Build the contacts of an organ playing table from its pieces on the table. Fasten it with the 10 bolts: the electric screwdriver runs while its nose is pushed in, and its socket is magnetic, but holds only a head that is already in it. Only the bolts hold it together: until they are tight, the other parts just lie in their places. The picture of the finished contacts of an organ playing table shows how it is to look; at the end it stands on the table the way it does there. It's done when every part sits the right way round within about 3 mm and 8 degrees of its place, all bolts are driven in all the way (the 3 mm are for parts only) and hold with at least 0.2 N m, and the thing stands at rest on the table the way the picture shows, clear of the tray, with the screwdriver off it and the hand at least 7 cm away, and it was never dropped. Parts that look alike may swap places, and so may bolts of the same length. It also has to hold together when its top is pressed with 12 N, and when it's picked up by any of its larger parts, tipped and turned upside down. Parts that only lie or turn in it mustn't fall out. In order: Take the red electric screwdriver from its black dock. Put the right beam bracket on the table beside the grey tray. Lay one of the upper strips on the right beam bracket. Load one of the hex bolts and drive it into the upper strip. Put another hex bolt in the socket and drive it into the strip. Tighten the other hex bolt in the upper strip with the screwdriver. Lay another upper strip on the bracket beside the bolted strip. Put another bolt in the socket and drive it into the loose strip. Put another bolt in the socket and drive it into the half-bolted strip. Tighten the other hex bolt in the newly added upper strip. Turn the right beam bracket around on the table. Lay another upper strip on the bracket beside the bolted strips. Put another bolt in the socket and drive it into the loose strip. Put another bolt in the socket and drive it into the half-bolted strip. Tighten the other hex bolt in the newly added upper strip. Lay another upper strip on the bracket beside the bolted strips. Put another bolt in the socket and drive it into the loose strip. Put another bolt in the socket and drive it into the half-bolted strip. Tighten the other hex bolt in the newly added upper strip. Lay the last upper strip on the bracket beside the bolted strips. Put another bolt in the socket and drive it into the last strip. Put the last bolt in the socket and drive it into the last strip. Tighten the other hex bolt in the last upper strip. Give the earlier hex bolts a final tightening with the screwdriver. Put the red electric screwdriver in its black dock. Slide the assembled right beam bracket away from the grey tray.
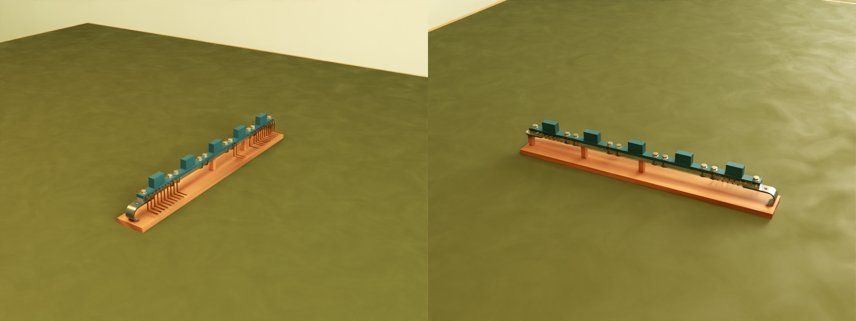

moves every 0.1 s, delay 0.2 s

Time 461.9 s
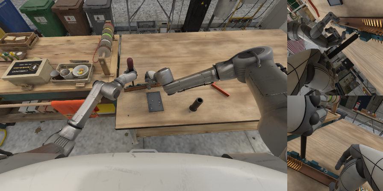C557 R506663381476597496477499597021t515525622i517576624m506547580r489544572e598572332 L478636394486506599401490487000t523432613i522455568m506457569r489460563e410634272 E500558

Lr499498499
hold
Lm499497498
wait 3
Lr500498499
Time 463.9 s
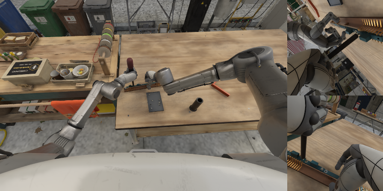C557 R506663381476597496477499597021t515525622i517576624m506547580r489544572e598572332 L478636394486506599401490487000t523432613i522455568m506457569r490459563e409634272 E500558

Lm499497498
hold
L501498499r500498499e506503499
hold
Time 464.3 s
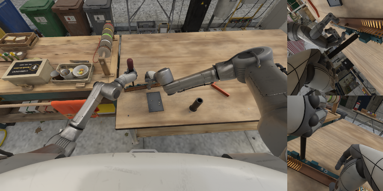C557 R506663381476597496477499597021t515525622i517576624m506547580r489544572e598572332 L478637393486506599401490487000t523432613i522455568m506457569r489460563e411635271 E500558

L501498498
hold
hold
L500499499e505501499
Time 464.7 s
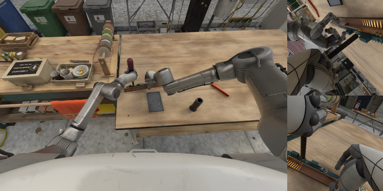C557 R506663381476597496477499597021t515525622i517576624m506547580r489544572e598572332 L478636393486506599401490487000t523432613i522455568m506457569r489459563e412636270 E500558

L500500499i500501499
hold
Le505502500
L499499499
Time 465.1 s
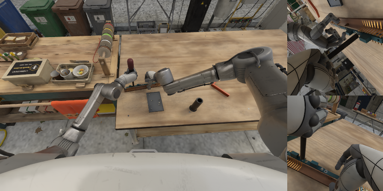C557 R506664381476597496477499597021t515525622i517576624m506547580r489544572e598572332 L478637393487506599401490487000t523432613i522455568m506457569r489459563e414636269 E500558

L500499498m501497498
L500499499
L500499500
hold
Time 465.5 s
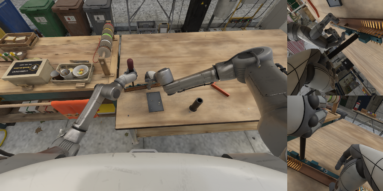C557 R506664381476597496477499597021t515525622i517576624m506547580r489544572e598572332 L478637393486506599401490487000t523432613i522455568m506457569r489459563e415637268 E500558

L500499499
hold
L501499499
Lm499497498
L499499499
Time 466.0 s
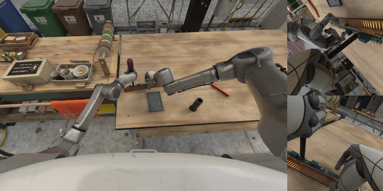C557 R506664381476597496477499597021t515525622i517576624m506547580r489544572e597572332 L478637393486507599401490487000t523432613i522455568m506457569r489459563e415637269 E500558

L499499499r500499498
L501499498
L501499499
L500499500
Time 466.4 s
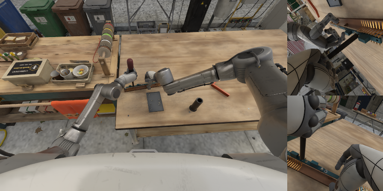C557 R506664381476597496477499597021t515525622i517576624m506547580r489544572e597572332 L478637393486507599401490487000t523432613i522455568m506457569r489459563e415637269 E500558

hold
L499499498
hold
L500500499
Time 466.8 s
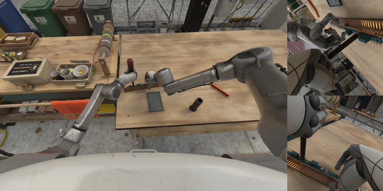C557 R506664381476597496477499597021t515525622i517576624m506547580r489544572e597572332 L478637393487507599401490487000t523432613i522455568m506457569r489459563e415637269 E500558

Lm501497498
Li500500499
hold
Lr499498499
Lm500497498
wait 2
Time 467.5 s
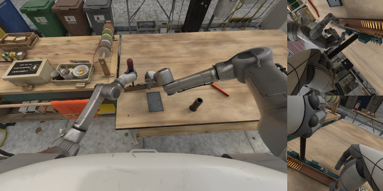C557 R506664381476597496477499597021t515525622i517576624m506547580r489544572e597572332 L478637393486507599401491487000t523432613i522455568m506457569r489459563e415637269 E500558

hold
hold
Lr500499499
Li499500500
Lm499497498r501498499
hold
hold
hold
hold
Li501500500r500499499
Lm501497498
hold
hold
hold
Lr499499499
hold
Li499500499
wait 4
Lm499497498
hold
hold
Lr501498498
hold
hold
Lm501497498
Li500501499
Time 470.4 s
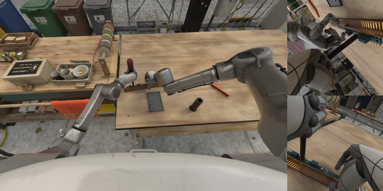C557 R506664381476597496477499597021t515525622i517576624m506547580r489544572e597572332 L478637393486507599401491487000t523432613i522455568m506457569r490459563e415637269 E500558

hold
Lr499499499
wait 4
Li500500499
L500499499
L500498499
hold
L501497499
hold
L501498500m499497498r500498499
L500499499
L499498498
